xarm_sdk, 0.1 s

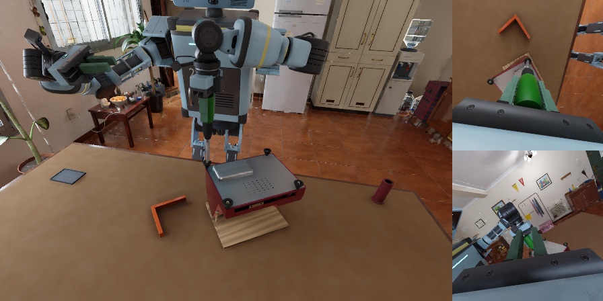R 550 -141 521, 2 99 10, 94 2 -34, 18. L 473 90 380, 1 0 -100, -99 17 -1, 38. Base. Camera 1050 252 649, -82 -15 -55, -20 98 3
right.set_servo_cartesian([549.5, -141.1, 520.7, -73.4, -69.1, -16.6])
right.set_gripper_position(141)
left.set_servo_cartesian([473.0, 90.4, 379.8, -179.6, -0.1, -99.7])
left.set_gripper_position(290)
base.move(0.0, 0.0, 0.0)

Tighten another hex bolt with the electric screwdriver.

right.set_servo_cartesian([549.4, -141.0, 521.1, -73.3, -69.1, -16.6])
left.set_servo_cartesian([472.3, 86.1, 378.4, -179.6, -0.2, -99.7])
left.set_gripper_position(0)
